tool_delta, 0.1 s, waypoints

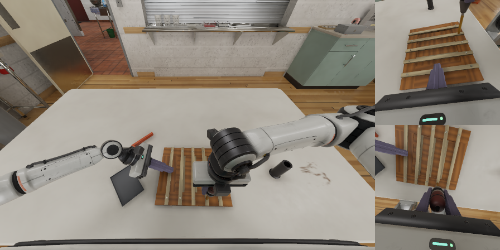R 78 450 117, 0 100 1, 100 0 0, 37. L -80 560 230, 72 70 0, -1 1 -100, 0. Base. Head 0 48. Camera 593, 0 74 67, 100 0 0

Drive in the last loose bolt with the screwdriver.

R500501488500499499463 L494502503499497499500 B500500500 E497500
